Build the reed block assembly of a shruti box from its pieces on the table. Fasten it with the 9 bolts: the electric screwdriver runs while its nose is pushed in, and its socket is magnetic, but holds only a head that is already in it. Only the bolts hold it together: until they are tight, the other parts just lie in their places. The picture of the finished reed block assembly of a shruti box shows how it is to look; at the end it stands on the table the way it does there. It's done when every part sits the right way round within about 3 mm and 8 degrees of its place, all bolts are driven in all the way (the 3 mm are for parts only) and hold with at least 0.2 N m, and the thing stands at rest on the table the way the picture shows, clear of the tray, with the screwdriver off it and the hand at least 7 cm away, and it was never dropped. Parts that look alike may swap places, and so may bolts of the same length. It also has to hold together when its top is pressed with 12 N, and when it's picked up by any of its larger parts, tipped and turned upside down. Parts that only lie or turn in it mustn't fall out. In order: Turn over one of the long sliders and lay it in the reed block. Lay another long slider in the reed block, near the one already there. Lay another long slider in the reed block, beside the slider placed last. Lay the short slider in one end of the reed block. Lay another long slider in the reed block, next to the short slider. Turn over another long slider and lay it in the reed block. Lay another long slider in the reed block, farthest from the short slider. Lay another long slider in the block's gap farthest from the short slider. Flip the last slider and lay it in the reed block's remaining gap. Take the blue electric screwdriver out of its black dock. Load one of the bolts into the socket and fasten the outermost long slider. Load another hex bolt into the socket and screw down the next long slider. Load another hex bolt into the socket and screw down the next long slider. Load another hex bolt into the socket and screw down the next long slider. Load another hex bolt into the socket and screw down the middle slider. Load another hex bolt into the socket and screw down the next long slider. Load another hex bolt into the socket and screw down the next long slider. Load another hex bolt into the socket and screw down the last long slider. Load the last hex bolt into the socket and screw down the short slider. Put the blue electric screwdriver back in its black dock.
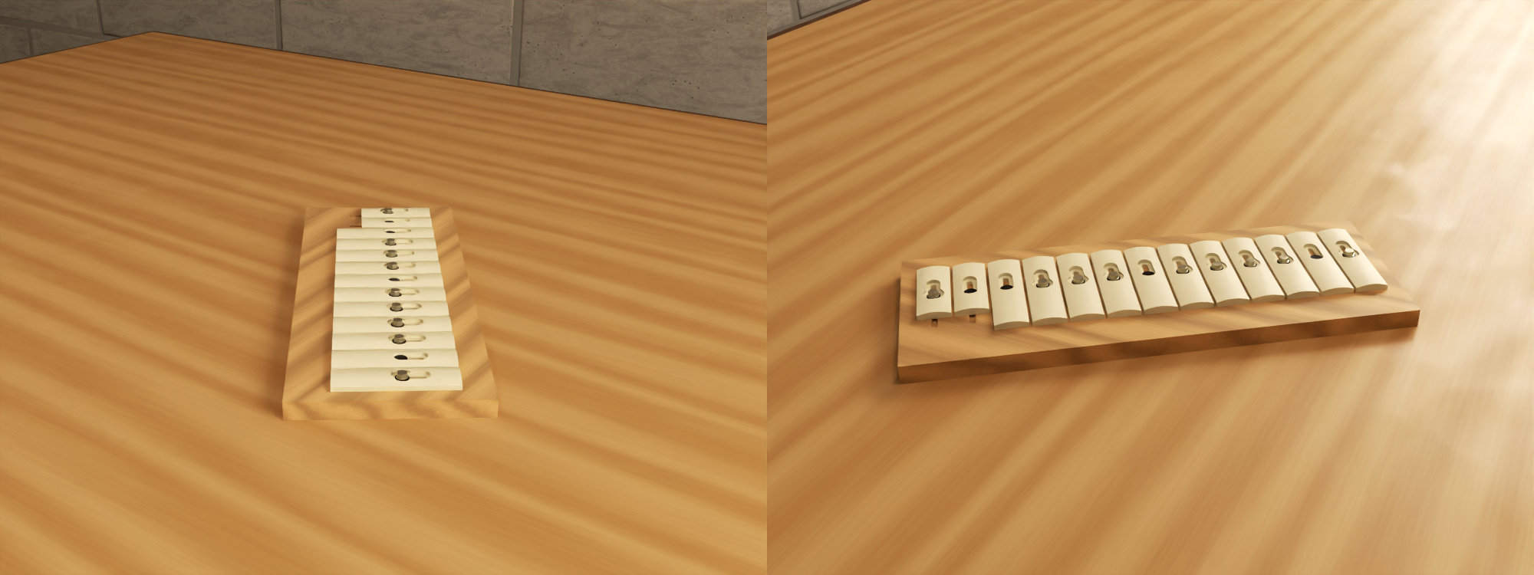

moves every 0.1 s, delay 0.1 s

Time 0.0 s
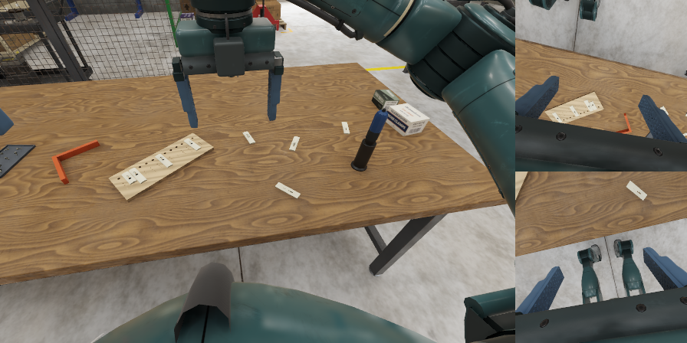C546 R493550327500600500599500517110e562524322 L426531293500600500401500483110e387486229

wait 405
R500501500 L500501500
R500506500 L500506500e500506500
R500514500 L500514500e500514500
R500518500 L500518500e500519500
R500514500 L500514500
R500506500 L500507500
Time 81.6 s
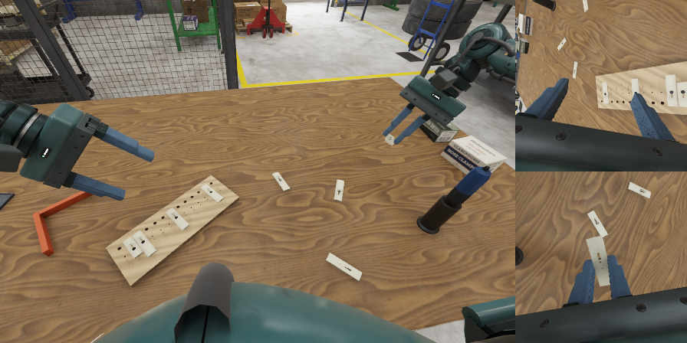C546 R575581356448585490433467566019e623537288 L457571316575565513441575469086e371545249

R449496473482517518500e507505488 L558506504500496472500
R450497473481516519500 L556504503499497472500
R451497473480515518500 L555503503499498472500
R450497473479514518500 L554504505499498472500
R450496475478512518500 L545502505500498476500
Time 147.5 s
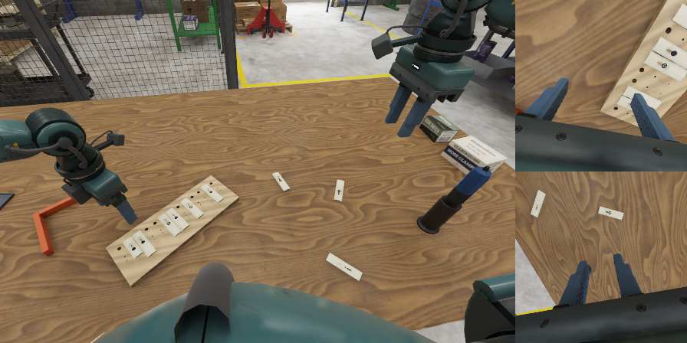C546 R569562341499600500486500599034e621524289 L414605323499600500591501458087e377530262

L445501504500485501500
L445502502500486501500
L445501501500486501500
L446499502500486501500e496500490
L446499503500486501500
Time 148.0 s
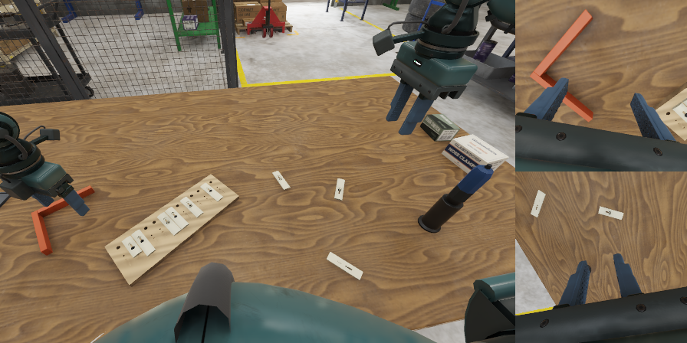C546 R569562341500600500486500599034e621524290 L388606324498600500598502481087e373532253

L444500503501486501500
L444502501500486501500
L445502502500486501500
L446503503501486502500
L446505503501486502500
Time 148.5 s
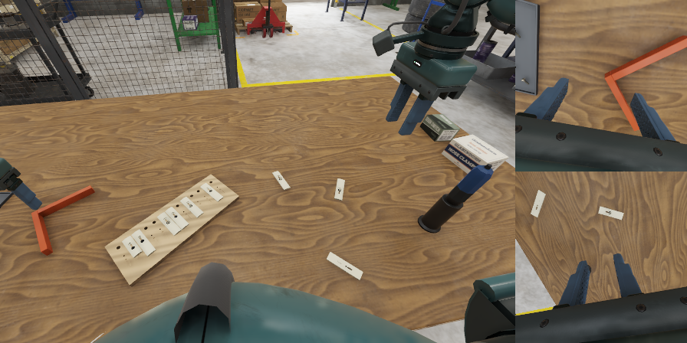C546 R569562341500600500486500599034e621524289 L355606326497600499599503510087e373534255

L458505502501489501500
L476504502500494501500
L490502502500498501500
hold
L499500502
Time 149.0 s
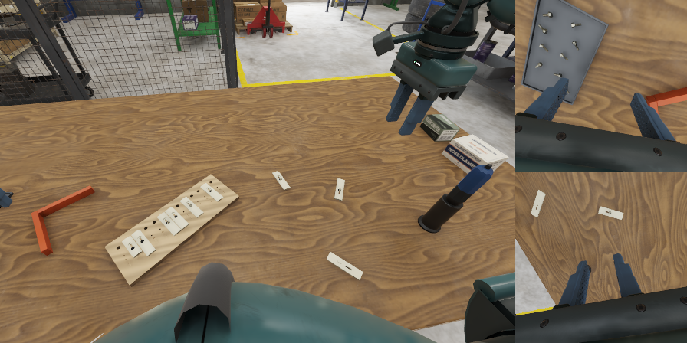C546 R569562341500600500486500599034e620524289 L343608326496600499598504521087e375537260

L500500501
hold
hold
hold
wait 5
B500503500
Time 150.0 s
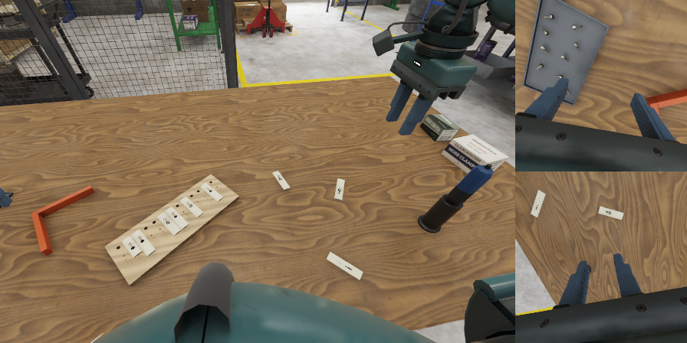C546 R569562341500600500486500599034e621524290 L343608326496600499598504520087e375537260

B500506500
B500509500
B500512500
B500516500
B500519500
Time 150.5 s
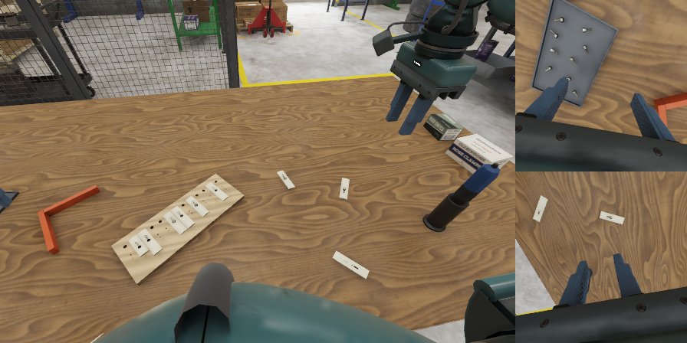C546 R569562341499600500486500599034e620524289 L343608326496600499598504520087e375537260

B500521501
B500524501
B500526500
B500529500
B500531501
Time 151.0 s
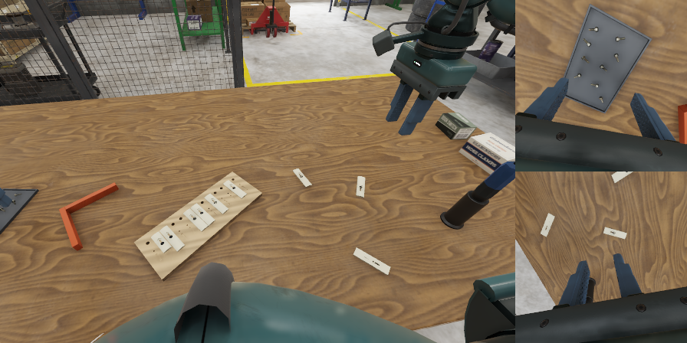C546 R569562341500600500486500599034e620524289 L343608326496600499598504520087e375537260

B500533501
B500535500
B500537500
B500538501
B499539501
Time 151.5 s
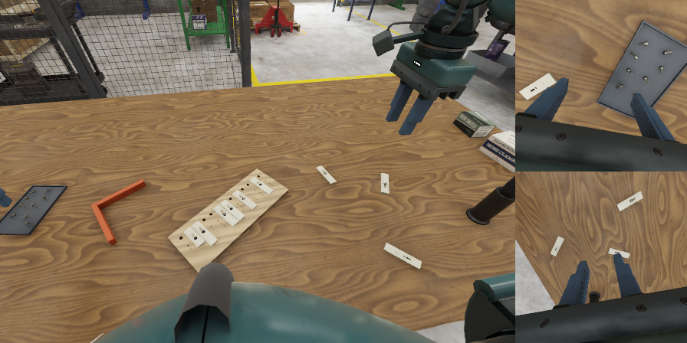C546 R569562341500600500486500599034e620524290 L343608326496600499598504520087e375537260

B499539500
B500539500
B500540501
B500540501
B500540501
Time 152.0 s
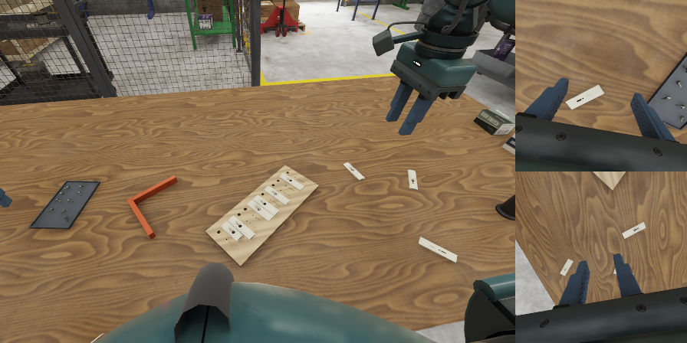C546 R569562341500600500486500599034e621524289 L343608326496600499598504520087e375537260

B500539500
B500539500
B500537500
B500536501
B500534501
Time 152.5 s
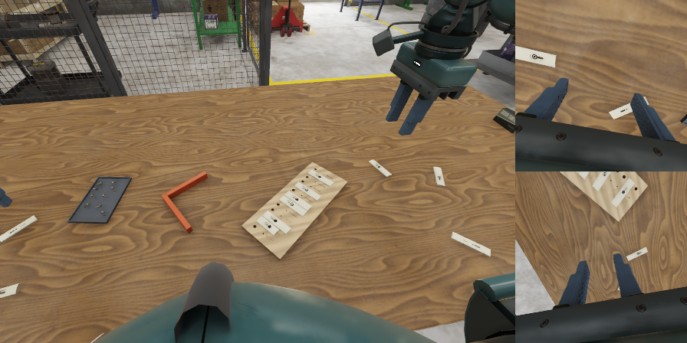C546 R569562341500600500486500599034e622524290 L343608326496600499598504520087e377537260

B500533501
B500531500
B500528500
B500525500
B500523501
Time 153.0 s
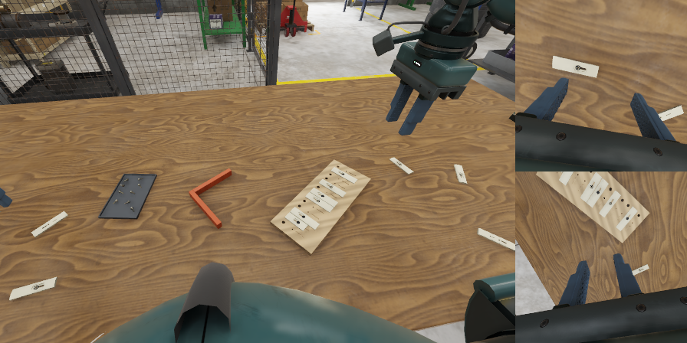C546 R569562341500600500486500599034e622524290 L343608326496600499598504520087e377537260

B500520501
B500517500
B500514500
B500511500
B500508500
